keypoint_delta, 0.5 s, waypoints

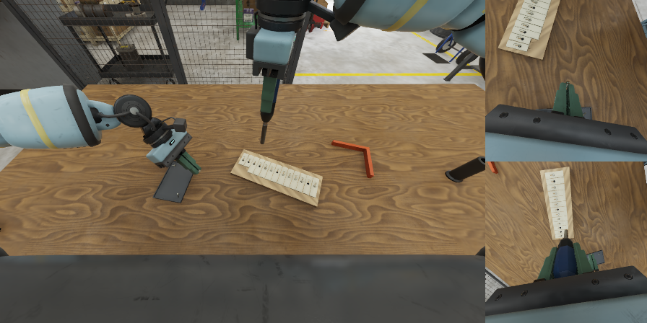R 52 196 288, 0 100 0, -29 0 -96, 28. L -142 409 259, 52 82 -22, -38 -1 -92, 2. Base. Head 0 55. Camera 1259, 0 82 57, 100 0 0

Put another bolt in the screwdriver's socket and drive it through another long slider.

R500499500491500473508500527 L574534549578387460582387468 B500500500
